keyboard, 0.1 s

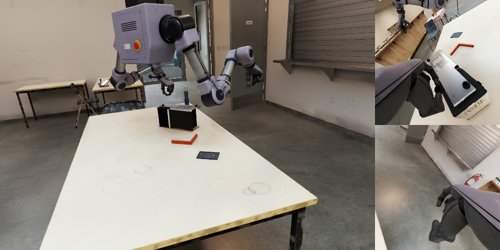R 360 278 1401, 0 100 0, 69 0 72, 20, tips 15 22 108, 23 71 109, 5 43 74, -11 40 66, -27 37 59. L -172 368 1753, 0 100 0, -78 0 62, 8, tips 15 -28 109, 22 -58 110, 5 -44 66, -12 -42 59, -27 -39 53. Base. Camera 591, -2 33 94, 100 7 0

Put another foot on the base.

L> a1 f9 x8
